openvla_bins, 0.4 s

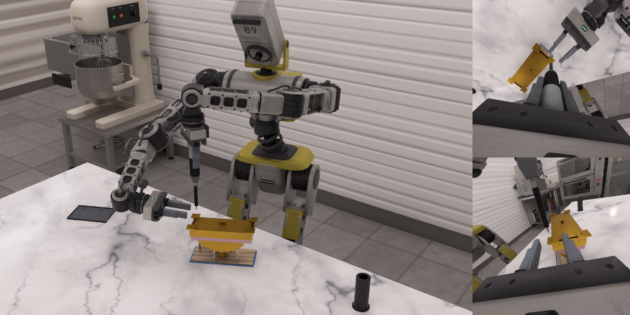R -160 167 1819, 98 15 -9, -15 41 -90, 42. L -127 13 1750, 1 92 40, -36 -37 86, 31. Base. Camera 1031, -2 -91 -41

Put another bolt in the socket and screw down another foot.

141 133 127 128 128 128 97 126 136 131 128 128 128 48 128 128 128
